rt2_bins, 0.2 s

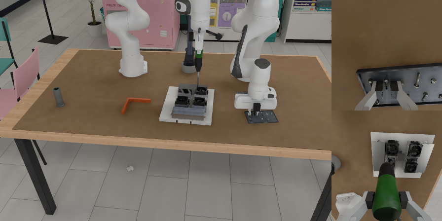R 333 68 297, 0 1 -100, 100 0 0, 37. L 464 357 16, 0 0 -100, -5 100 0, 11. Camera 1746 107 939, -80 -12 -59, -13 99 -3

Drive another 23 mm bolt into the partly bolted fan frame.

0 128 128 128 128 128 128 168 128 128 128 128 128 128 219
